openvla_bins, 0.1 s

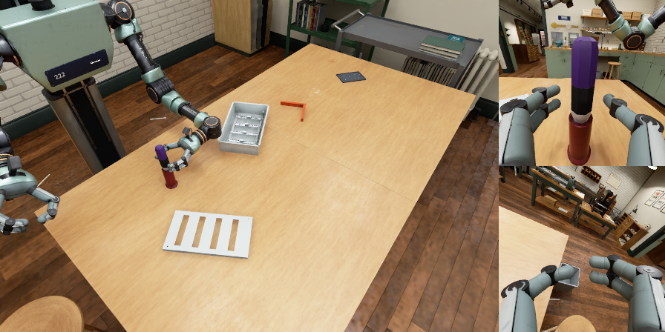R -447 125 597, 62 75 -23, -52 17 -84, 20, tips 0 -19 129, 12 18 131, -12 18 131. L -308 -17 1058, -68 59 -43, -73 -49 49, 63, tips 0 41 146, 12 -40 147, -12 -40 146. Base. Camera 877, -1 -69 -72

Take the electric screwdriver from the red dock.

128 128 128 128 128 128 39 128 128 128 128 128 128 128 128 128 128 128 128 128 128 128 108 128 128 128 128 128 128 128 128 128 128 128 128
